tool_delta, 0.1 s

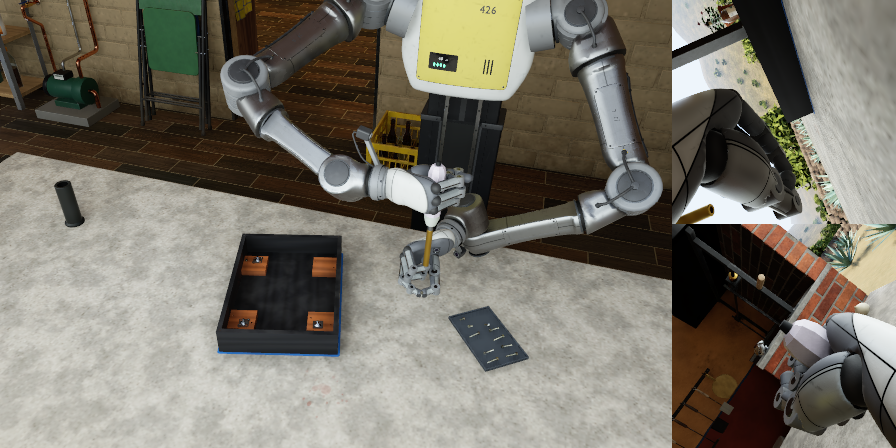R 239 528 863, 95 -4 31, 31 -3 -95, 0, tips 23 65 114, 22 44 70, 6 43 69, -11 39 64. L 173 790 837, -6 26 -96, 100 4 -5, 0, tips 19 -44 122, 20 -56 123, 7 -48 70, -11 -45 63. Base. Camera 863, 0 59 81, 100 0 0

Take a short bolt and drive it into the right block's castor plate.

R500500500500499500500t501504498i501506493m501507494r500507493 L500500500t500495498i501503498m500500499r500500500
